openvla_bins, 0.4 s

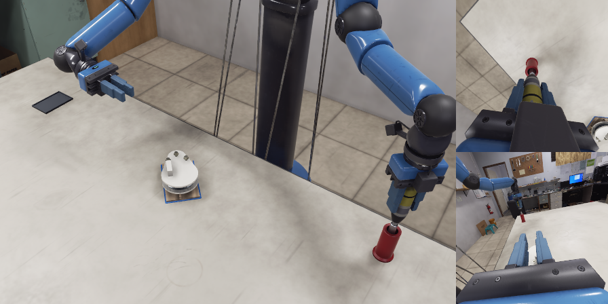R -261 -150 1060, 79 47 -38, -60 51 -61, 19. L 364 107 872, -1 76 65, -99 9 -11, 33. Base. Camera 818, 0 -76 -65

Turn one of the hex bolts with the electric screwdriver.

128 128 128 128 128 128 53 110 79 101 128 128 128 0 128 128 128
